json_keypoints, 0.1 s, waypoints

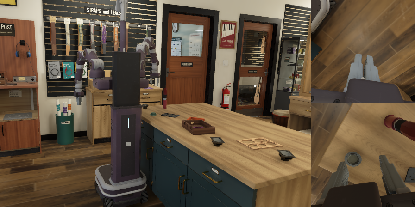R 318 -474 248, 0 1 -100, -70 -71 -1, 58. L 462 277 57, 1 0 -100, 82 57 1, 8. Base. Camera -2029 662 554, 88 -43 -19, -44 -90 3
{"right": {"points": [317.4, -474.9, 367.5, 345.0, -446.0, 247.9, 290.2, -501.4, 247.2]}, "left": {"points": [460.6, 276.7, 176.7, 473.2, 284.4, 56.8, 450.4, 268.7, 56.6]}, "base": [0.0, 0.0, 0.000]}

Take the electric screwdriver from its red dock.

{"right": {"points": [292.2, -517.0, 367.6, 322.9, -493.1, 247.6, 261.8, -541.4, 247.6]}, "left": {"points": [460.9, 277.4, 176.3, 474.1, 285.1, 56.4, 450.4, 268.8, 56.2]}, "base": [0.5, -0.2, 0.001]}
